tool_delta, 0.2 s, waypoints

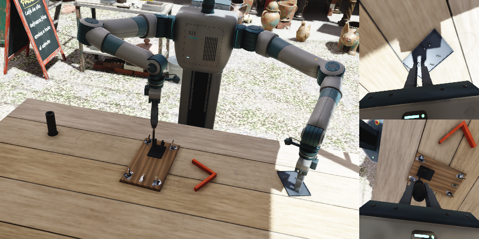R -48 813 1243, 0 100 1, -1 1 -100, 33. L 567 965 1027, 5 100 -3, 52 0 85, 12. Base. Camera 982, 4 54 84, 100 -8 0

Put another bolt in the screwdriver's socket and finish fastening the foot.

R499499499499500500490 L491500501500501499500 B500500500
